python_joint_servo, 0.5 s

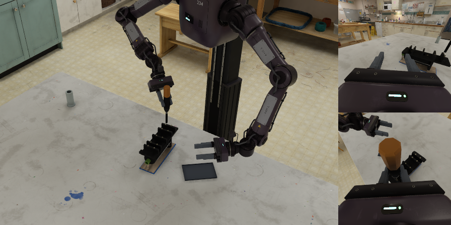R joints 47 38 -86 113 -26 -22 55, 370 96 243, 20 73 -65, 97 -26 0, 28. L joints -3 61 -63 68 55 44 -109, 416 370 167, 81 -58 -8, -58 -81 -5, 60. Torso joints 890. Base. Camera 1302 1258 1332, -50 -62 -61, -78 62 1
right.servo_j([0.814, 0.667, -1.495, 1.979, -0.456, -0.381, 0.968])
right.gripper.move(0.028)
left.servo_j([-0.051, 1.071, -1.107, 1.190, 0.962, 0.764, -1.906])
left.gripper.move(0.060)
torso.move(0.890)
base.move(0.000, 0.000, 0.000)

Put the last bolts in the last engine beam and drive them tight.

right.servo_j([0.803, 0.603, -1.499, 1.978, -0.455, -0.442, 0.981])
right.gripper.move(0.000)
left.servo_j([-0.051, 1.070, -1.107, 1.190, 0.962, 0.764, -1.907])
